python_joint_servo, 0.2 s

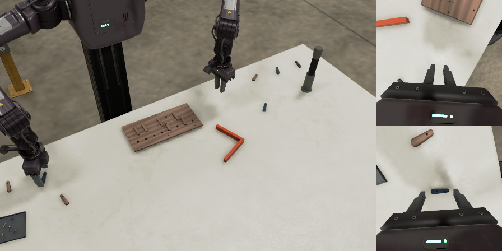R joints 73 78 -97 95 -66 -5 41, 401 -448 28, 0 0 -100, -90 43 0, 72. L joints 99 72 -117 115 -72 -5 52, 390 327 91, 0 -1 -100, -98 -18 0, 21. Torso joints 715. Base. Camera 1348 -391 1148, -58 34 -74, 51 86 0
right.servo_j([1.270, 1.369, -1.697, 1.652, -1.149, -0.093, 0.715])
right.gripper.move(0.072)
left.servo_j([1.723, 1.257, -2.034, 2.008, -1.258, -0.094, 0.901])
left.gripper.move(0.021)
torso.move(0.715)
base.move(0.000, 0.000, 0.000)

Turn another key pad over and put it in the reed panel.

right.servo_j([1.251, 1.362, -1.704, 1.640, -1.123, -0.095, 0.710])
